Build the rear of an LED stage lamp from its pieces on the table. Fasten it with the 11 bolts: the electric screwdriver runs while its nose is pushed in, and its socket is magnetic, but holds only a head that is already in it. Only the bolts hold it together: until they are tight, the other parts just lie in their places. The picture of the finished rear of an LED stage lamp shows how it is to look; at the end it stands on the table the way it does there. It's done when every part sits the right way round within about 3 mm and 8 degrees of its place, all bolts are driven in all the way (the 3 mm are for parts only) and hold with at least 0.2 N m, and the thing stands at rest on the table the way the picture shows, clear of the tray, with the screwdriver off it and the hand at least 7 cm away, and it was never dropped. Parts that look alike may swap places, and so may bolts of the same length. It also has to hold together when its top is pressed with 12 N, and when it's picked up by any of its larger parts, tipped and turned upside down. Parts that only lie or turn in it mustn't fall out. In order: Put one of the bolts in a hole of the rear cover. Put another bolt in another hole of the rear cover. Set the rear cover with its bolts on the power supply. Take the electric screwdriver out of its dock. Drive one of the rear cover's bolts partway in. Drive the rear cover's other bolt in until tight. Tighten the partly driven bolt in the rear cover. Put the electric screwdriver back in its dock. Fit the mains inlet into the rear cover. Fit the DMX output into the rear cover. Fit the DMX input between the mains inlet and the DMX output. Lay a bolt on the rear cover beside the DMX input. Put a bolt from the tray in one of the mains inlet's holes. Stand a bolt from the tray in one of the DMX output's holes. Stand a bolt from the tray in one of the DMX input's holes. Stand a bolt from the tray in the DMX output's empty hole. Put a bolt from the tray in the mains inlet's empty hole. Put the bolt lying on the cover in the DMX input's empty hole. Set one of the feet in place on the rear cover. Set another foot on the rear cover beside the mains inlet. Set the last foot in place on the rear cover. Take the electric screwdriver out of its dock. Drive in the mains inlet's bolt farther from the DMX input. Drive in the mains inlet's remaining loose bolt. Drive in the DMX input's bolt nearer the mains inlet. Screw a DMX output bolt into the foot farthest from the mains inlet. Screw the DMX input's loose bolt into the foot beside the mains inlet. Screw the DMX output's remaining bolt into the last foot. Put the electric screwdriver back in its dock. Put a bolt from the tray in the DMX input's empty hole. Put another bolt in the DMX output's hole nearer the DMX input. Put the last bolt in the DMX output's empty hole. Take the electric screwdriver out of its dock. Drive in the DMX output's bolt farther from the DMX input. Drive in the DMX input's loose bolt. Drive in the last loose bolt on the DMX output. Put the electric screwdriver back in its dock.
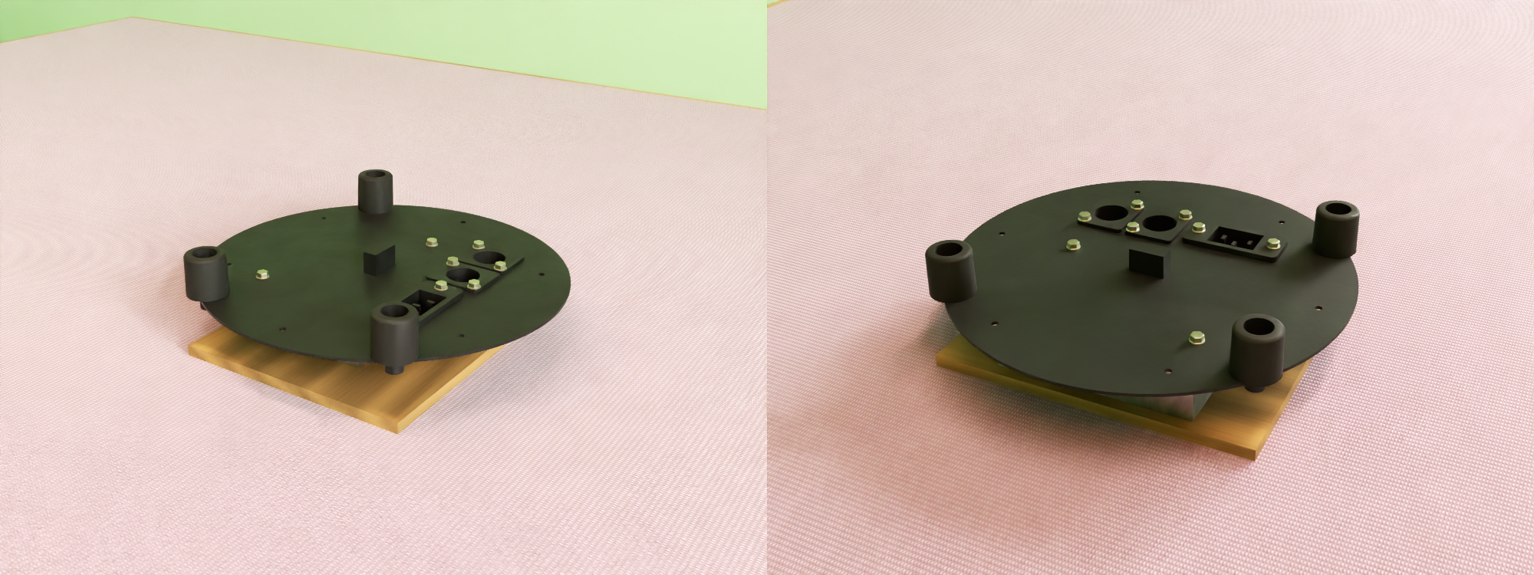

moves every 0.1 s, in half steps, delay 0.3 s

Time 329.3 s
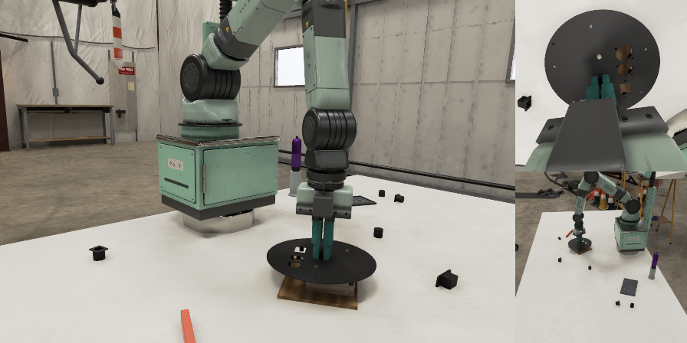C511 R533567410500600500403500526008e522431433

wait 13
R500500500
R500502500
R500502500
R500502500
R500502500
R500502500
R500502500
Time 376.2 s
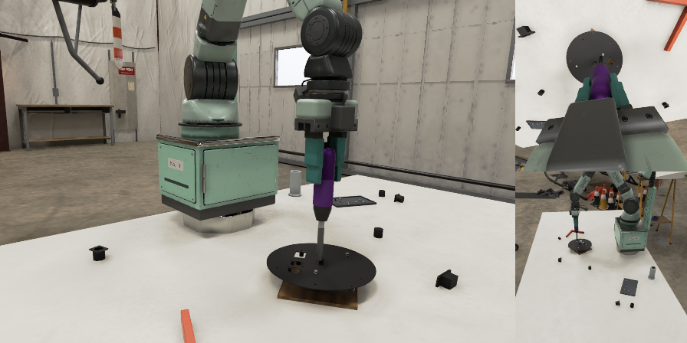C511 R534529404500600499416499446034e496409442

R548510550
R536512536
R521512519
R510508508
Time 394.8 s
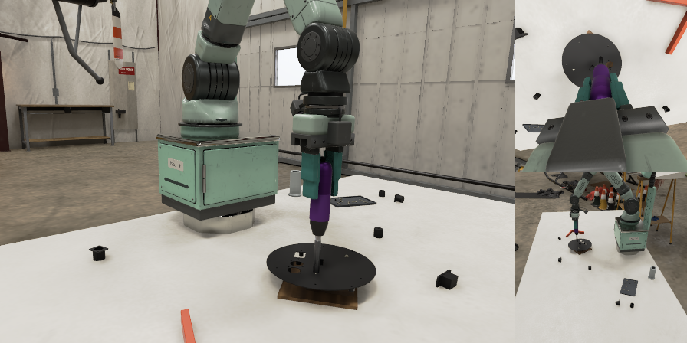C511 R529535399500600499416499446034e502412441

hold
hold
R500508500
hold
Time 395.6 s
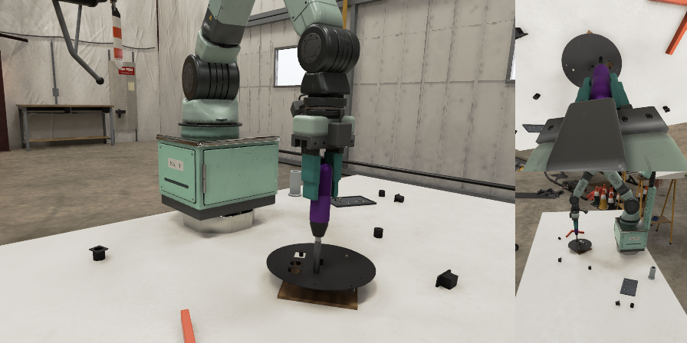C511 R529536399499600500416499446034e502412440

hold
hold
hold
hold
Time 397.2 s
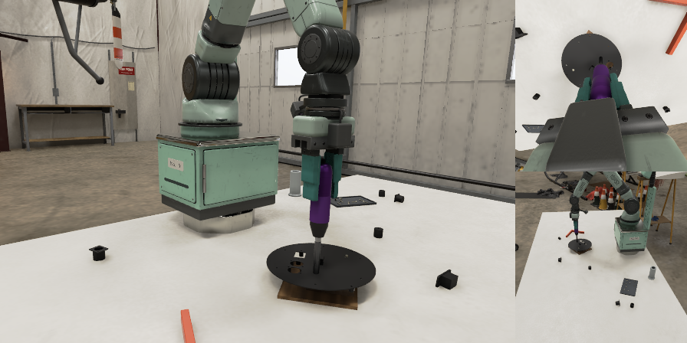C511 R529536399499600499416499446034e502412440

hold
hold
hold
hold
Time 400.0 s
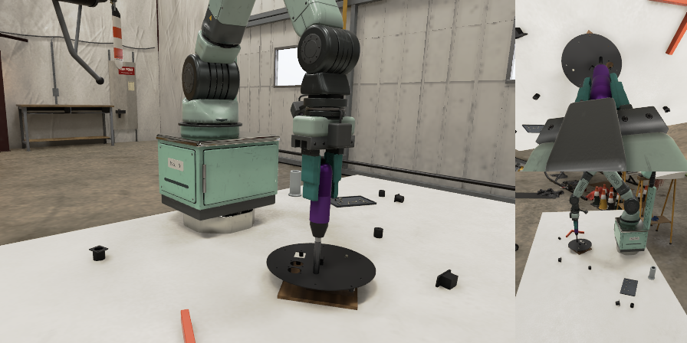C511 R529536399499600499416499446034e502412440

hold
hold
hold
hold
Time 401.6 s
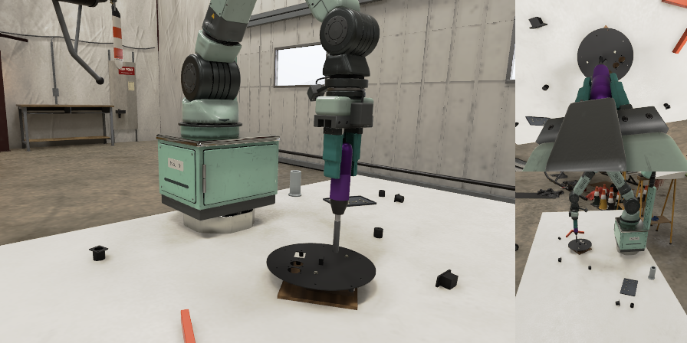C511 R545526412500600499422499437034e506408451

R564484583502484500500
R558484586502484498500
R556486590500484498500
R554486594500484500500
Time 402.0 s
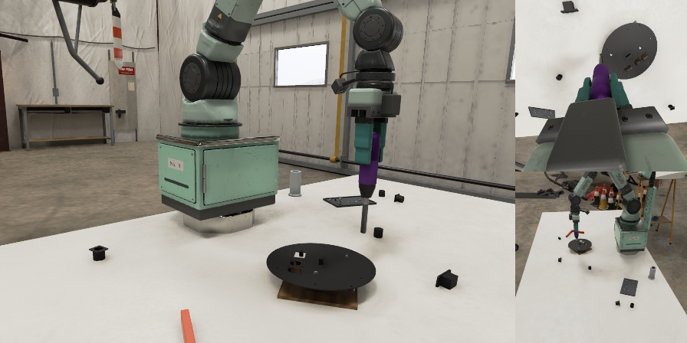C511 R559524426499600499430499429034e511407458

R546486596500484500500
R538486598500484500500
R534488601500482500500
R531488603502482500500
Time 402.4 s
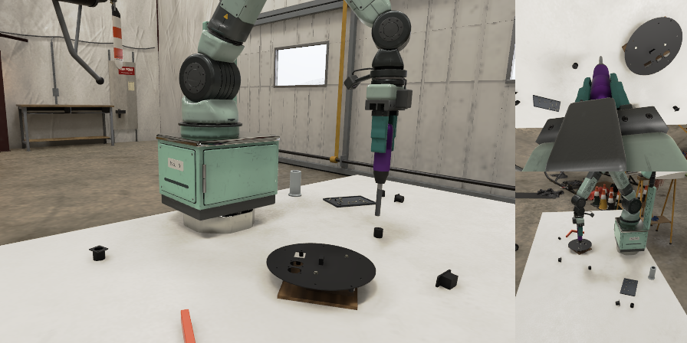C511 R571521446500600499438499421034e515406467

R525488605502484500500
R518490597500484500500
R511494566
hold
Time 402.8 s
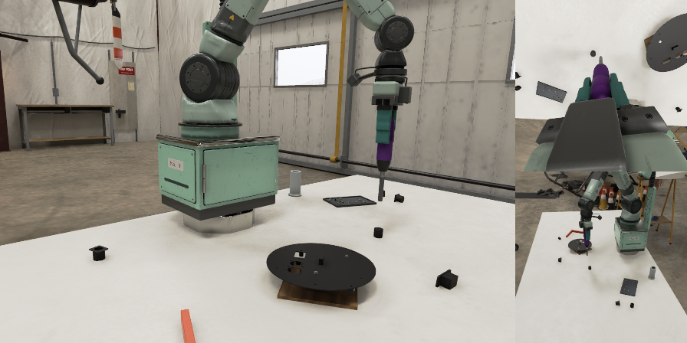C511 R578519468500600500449500414034e517405475

R500498500
hold
R500498500
hold
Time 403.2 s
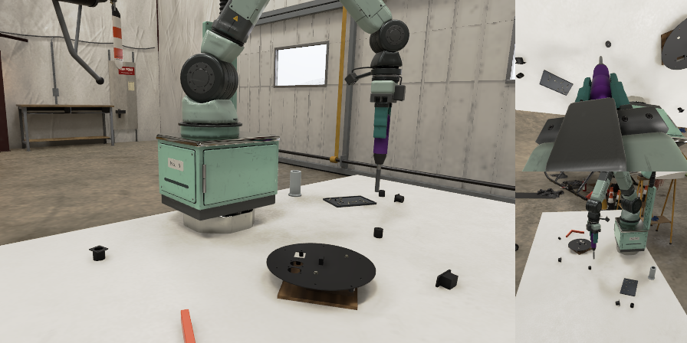C511 R580518479500600499454499411034e518405478

hold
Re499502488
Re497504474
Re497504466
Re497506466
Re499506466
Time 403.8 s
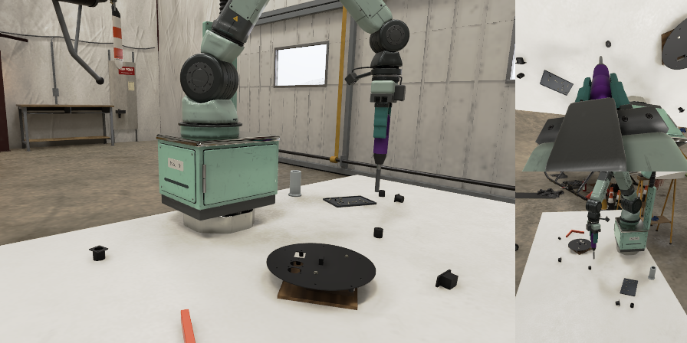C511 R580518479500600499454500411034e518405475

Re499506472
hold
hold
hold
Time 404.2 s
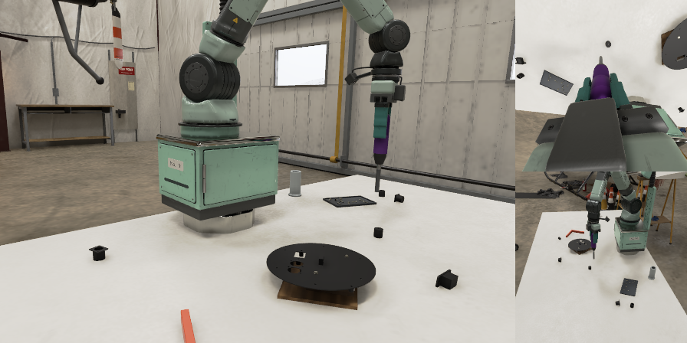C511 R580518479500600499454499411034e518407469

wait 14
R501496524500496500500
R503492564500488500500
R502488596500484500500
R497488608500482500500
R491490605500482500500
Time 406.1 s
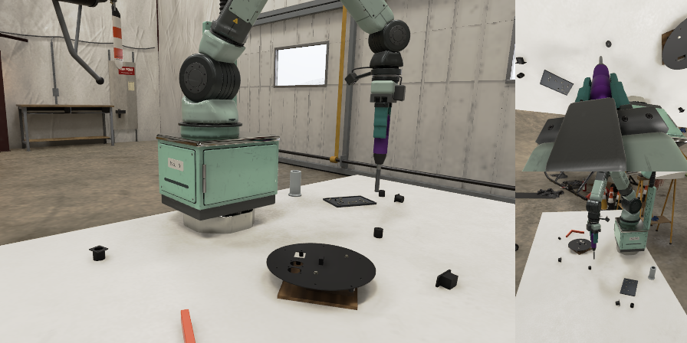C511 R580518483500600500456500410034e518407470

R485490605502482500500
R479490605502484500500
R473492605500484500500
R467494604500482500500
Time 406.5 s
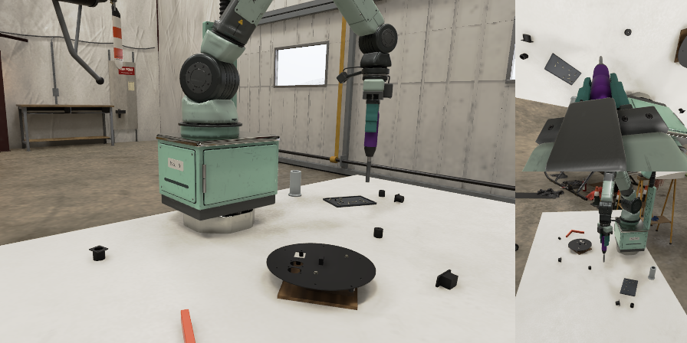C511 R579516505500600499468499405034e520406479

R460494598500482500500
R456494594500484500500e501500534
R450496594500482500500
R446498590502482500500
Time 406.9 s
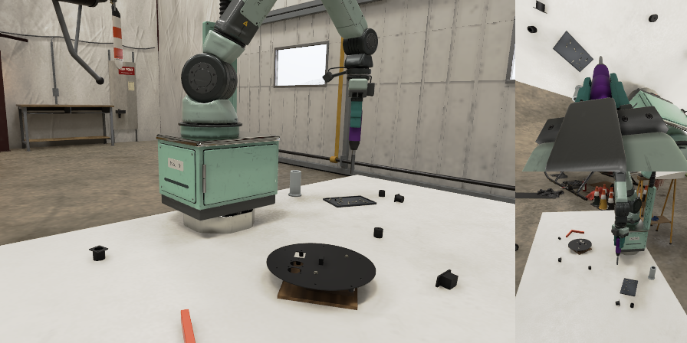C511 R571514530500600500482500402034e521406489

R440498589502482500500
R436500583500482500500
R429502581500482500500
R429506573500484500500
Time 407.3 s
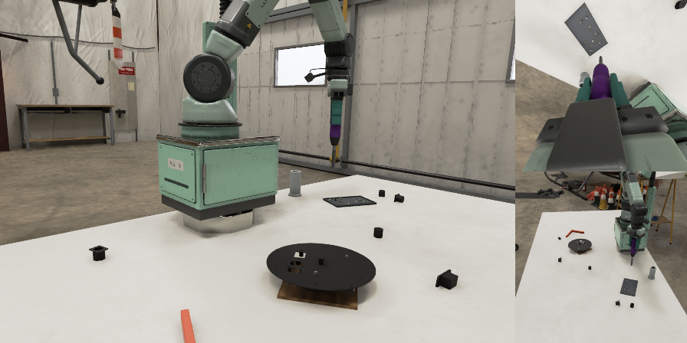C511 R561514547501600500494500400034e520406497

R429510565500484500500
R440524549502486500500
R455542534502490500500
R473558521
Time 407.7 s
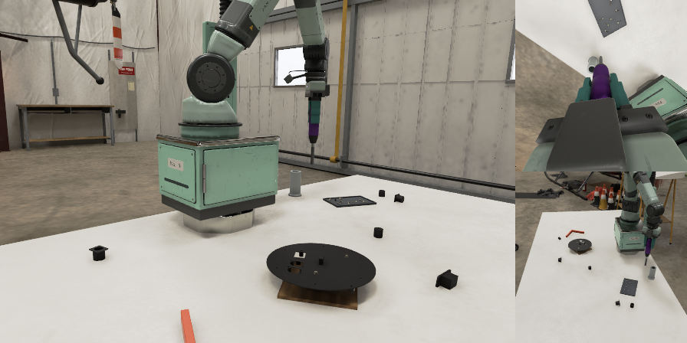C511 R546515564501600500507500400034e519407506

R486570511
R494574504
R498566500e533536531
R500552500
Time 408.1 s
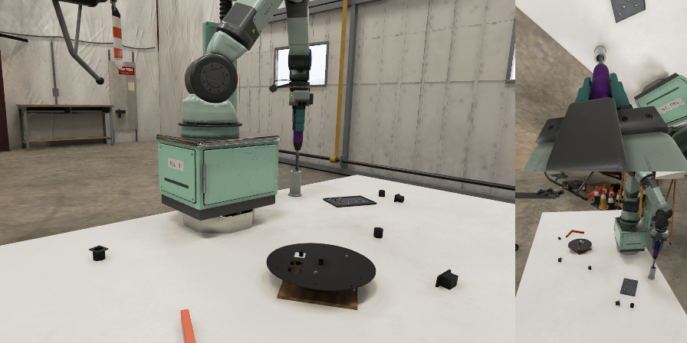C511 R538528571501600500513500401034e522411515

R502536498
R500516500500498500500
R500506500
hold
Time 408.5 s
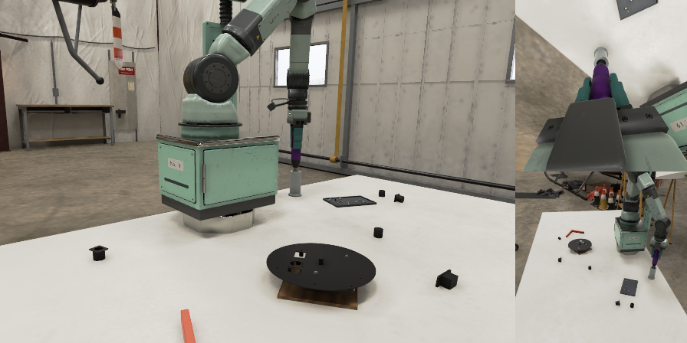C511 R537539571501600500513500401034e528418520

hold
hold
hold
hold
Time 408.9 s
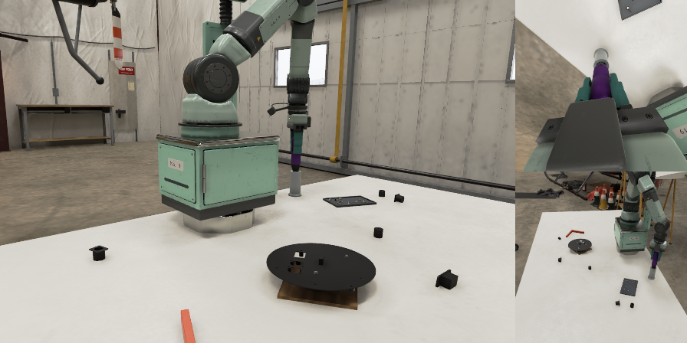C511 R538541571501600500513500401034e528418521

hold
R500500500
R500504500
R500506500
R500506500
R500504502
R500502502
R500498500
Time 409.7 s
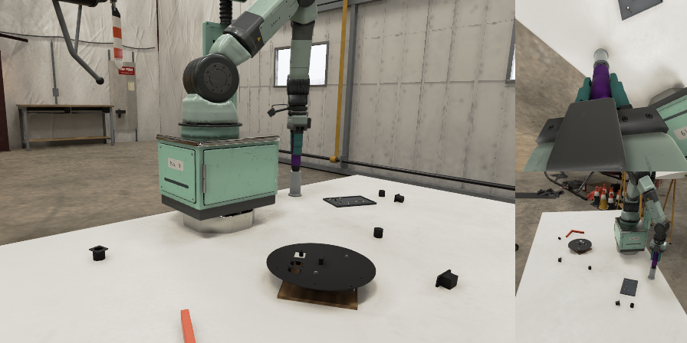C511 R538542571501600500513500401034e529419522

hold
hold
hold
hold
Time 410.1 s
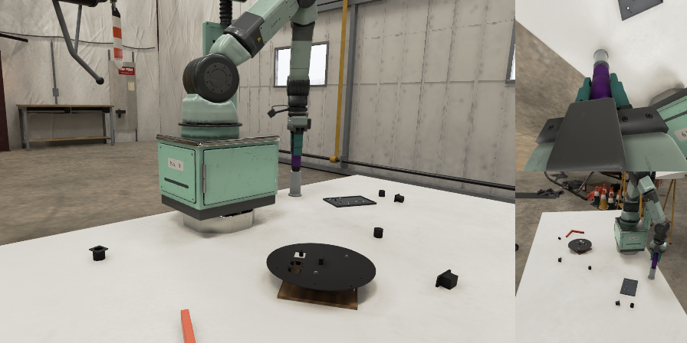C511 R538543571501600500513500401034e529419522

hold
hold
hold
R500500500500500500529
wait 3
R500500500
hold
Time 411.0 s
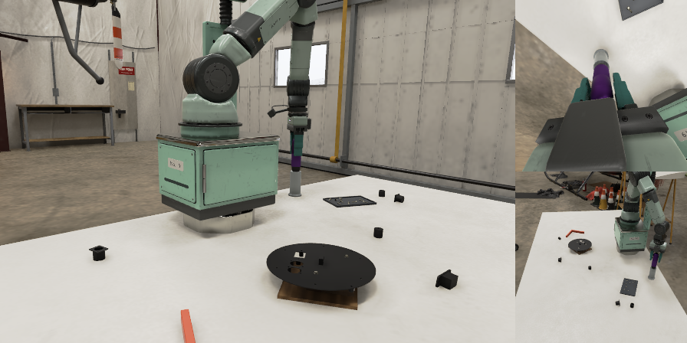C511 R538543571501600500513500401058e529419522

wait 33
R500492500
R500482500
R500462500
R500444500
R504430500
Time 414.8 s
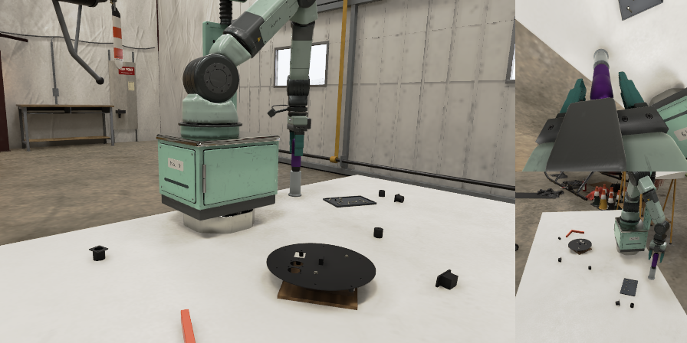C511 R538542571501600500513500401063e528418521

R508422498502502502505
R522430489504504504500
R539450480508508504500
R559474467512512505500
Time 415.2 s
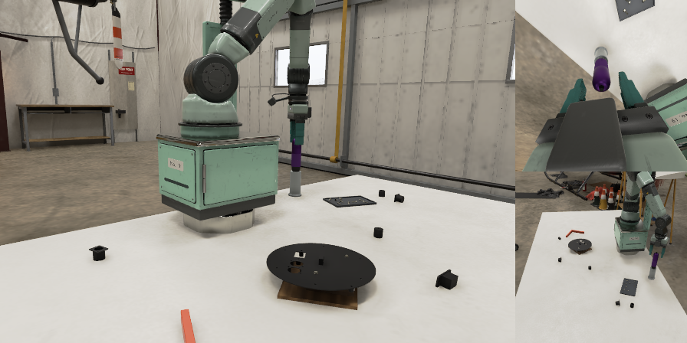C511 R538529571501600501513501401063e523411513

R574494457514514505500
R580508450516516503500
R582514444518518501500
R579518436518520499500e529518433
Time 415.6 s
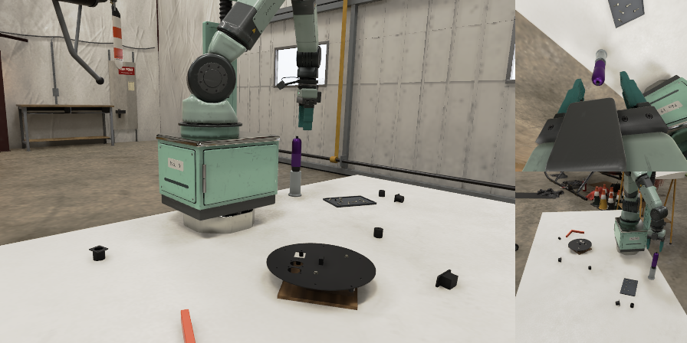C511 R548520566498600508506508401068e524409502

R579520432516520495500
R575522429514520493500
R569520425512520491500
R563522421512520489500
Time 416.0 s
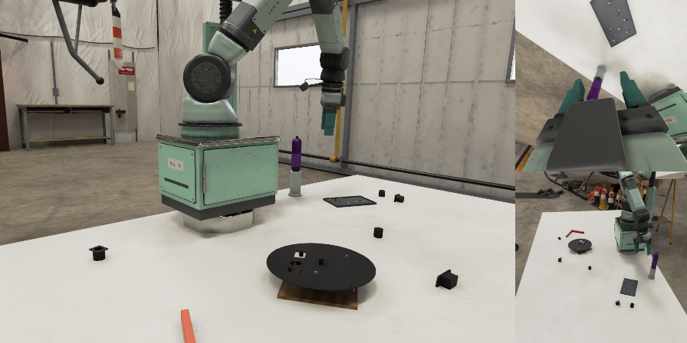C511 R565523553499598521493521402068e530413488

R561522421509520488500
R558522415507522486500
R550522414505522484500
R546524410501520484500
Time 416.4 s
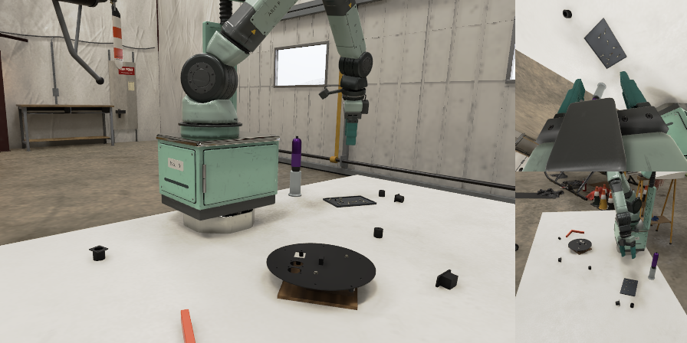C511 R580527537509595529480530407068e532415477

R542524412499520484500
R538522408497520482500
R534522404495522482500
R530522403493522482500
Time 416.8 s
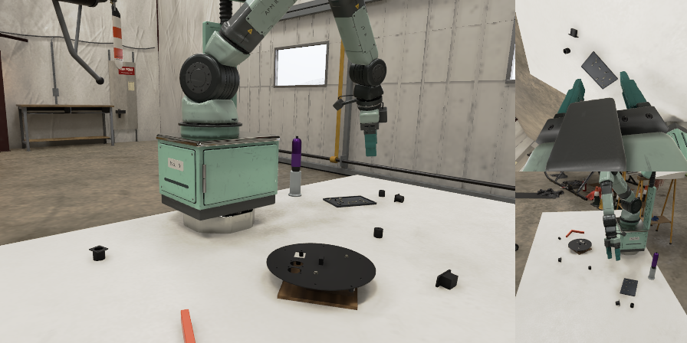C511 R591532518524592529470536412068e532417470

R526522405491520484500
R520522403489520484500
R516524401487522485500
R512526401485522485500e522510539
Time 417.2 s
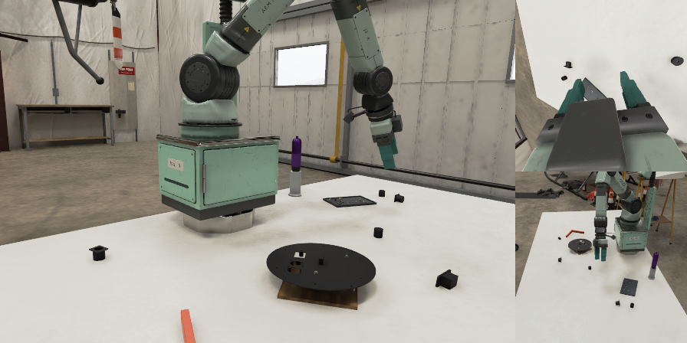C511 R598537498540589521461537416068e532417469

R508526402483520487500
R504526404481520489500
R500526400479520489500
R496526402477520489500
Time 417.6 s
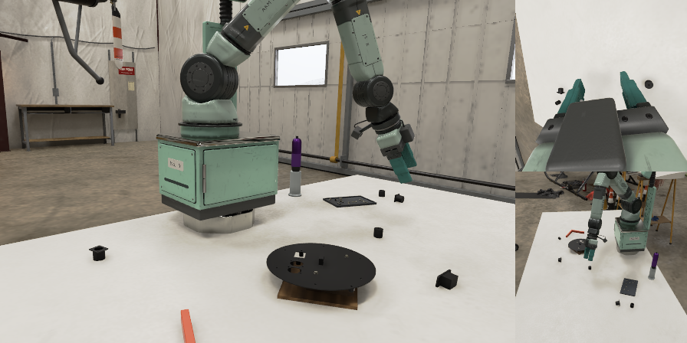C511 R601543476552585506453535419068e536419474

R490528402478520491500
R486530405478520493500
R480530403476522495500e541550530
R476530405474520497500
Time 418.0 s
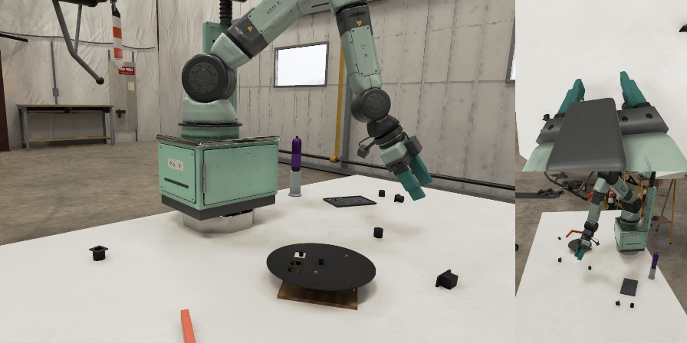C511 R600548455558580486444527422068e543426479

R474530407474520499500
R472530409474520501500
R470532413474518501500
R473532425478516501500
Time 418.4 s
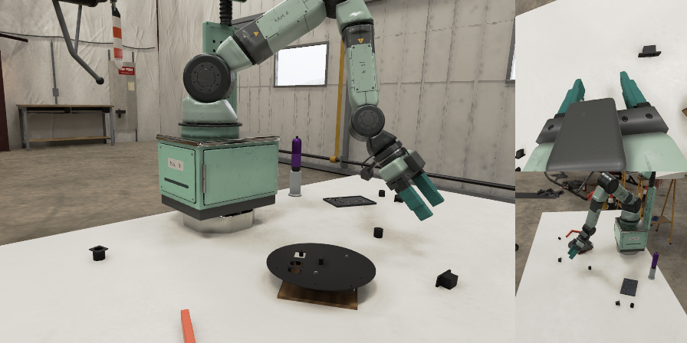C511 R596554434557574463433516427068e551437484

R475532439482514503500
R486524461488508503500
R493518480494504500500
R498510492498502500500
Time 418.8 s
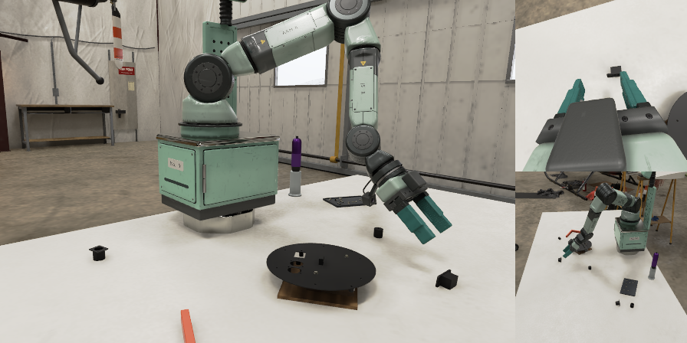C511 R590562415550566443424502435068e558451486

hold
hold
hold
hold
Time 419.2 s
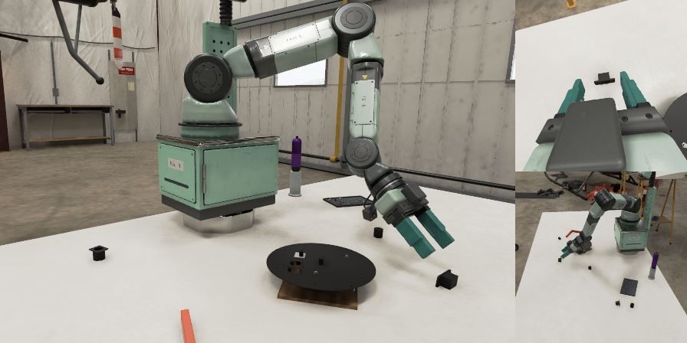C511 R589564412549564440423500437068e560454485

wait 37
R500504498
R502512496e506516504
R504518494500500500494
R506524492
R506526490
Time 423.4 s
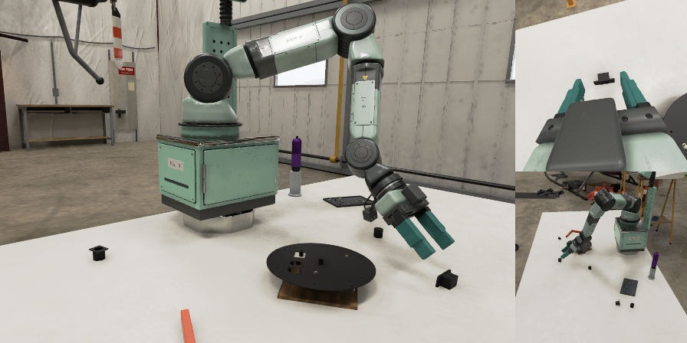C511 R589565412548564441423500437068e560456486

R504520492
R502516496
hold
hold
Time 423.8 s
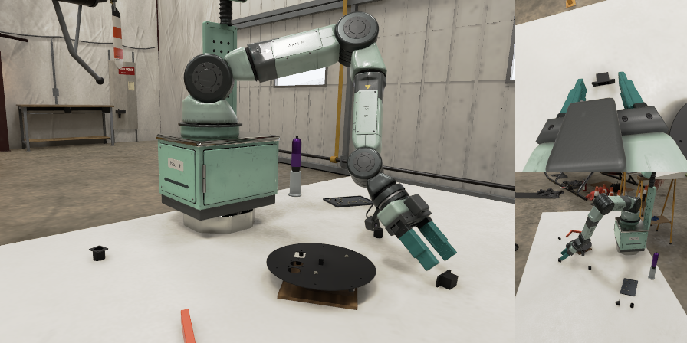C511 R590570410548564441423500437062e561461484

hold
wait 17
R502502498
R502504498
R502508498500498500500
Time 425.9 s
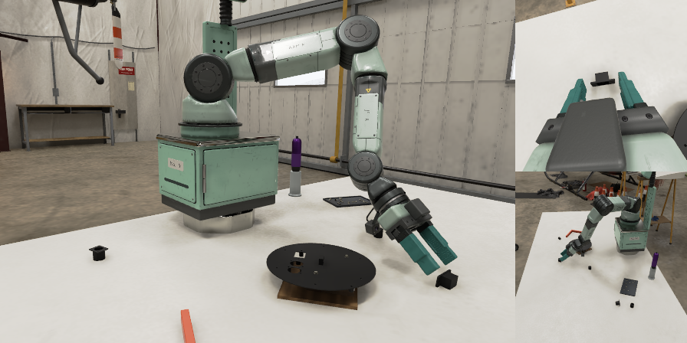C511 R590571410548564441423500437062e562462484

R502512496
R504516494500498498500
R506516494500498498500
R504514494
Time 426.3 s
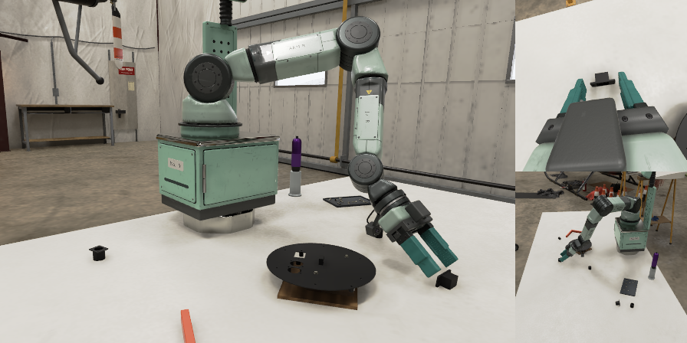C511 R591573409549564441423500436062e562463483

R502510496
hold
R500502500
hold
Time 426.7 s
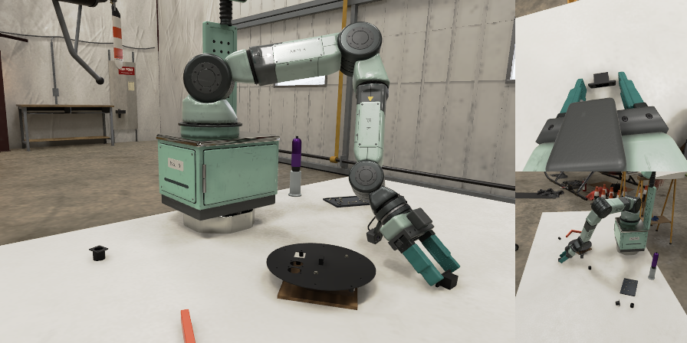C511 R591576408550564441424500435062e563466481

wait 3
R500500500500500500460
R500500500500500500460
R500500500500500500460
R500500500500500500460
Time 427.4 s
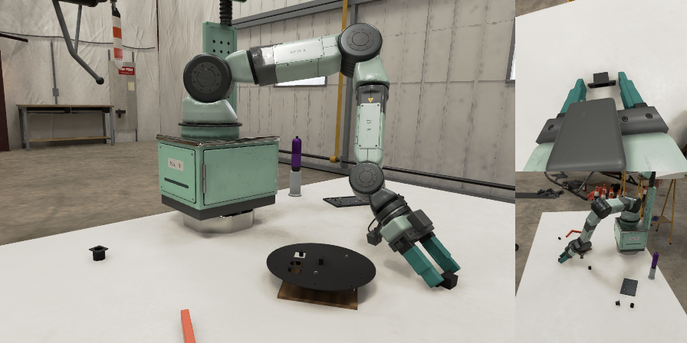C511 R591576408550564441424500435061e563467481

R500500500500500500490
R500500500500500500490
R500500500500500500490
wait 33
R500498500
R500494500
R500488500502500502500
R498484502506500506500
R494484504510500510500
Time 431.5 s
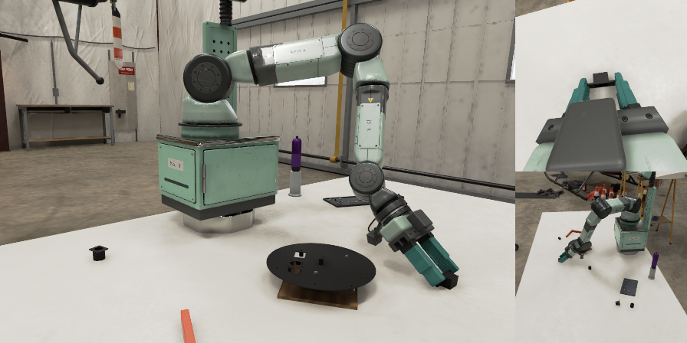C511 R591576408550564441424500435049e563466481

R490484508517500513500
R486488511523500519500
R485492513527498523500
R485496513529498525500
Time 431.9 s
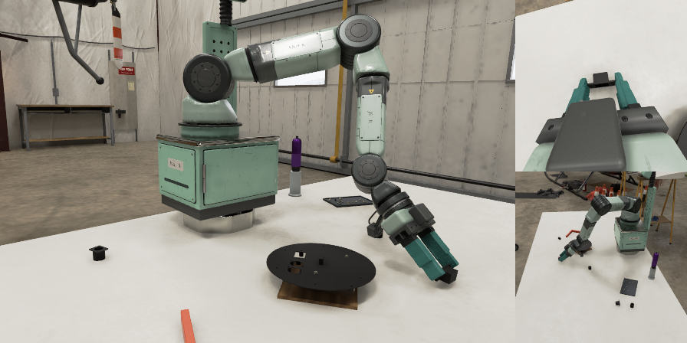C511 R590572409546571446424500436049e560458478

R483496513531500527500
R483498513531500525500
R485498513529500525500
R485498513529500525500
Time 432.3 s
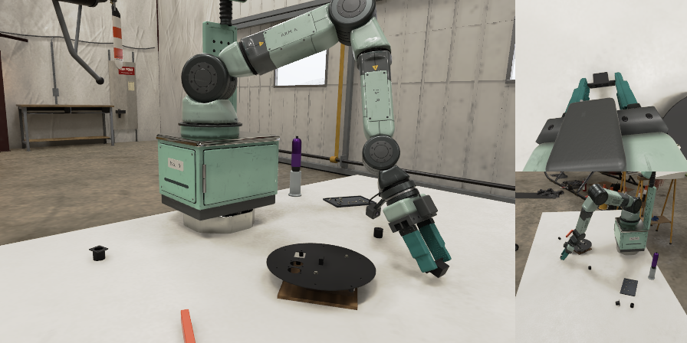C511 R587571412533586460424500435049e552445464

R485498513531500525500
R482500511531500525500
R485502513531500525500
R483502515531500527500
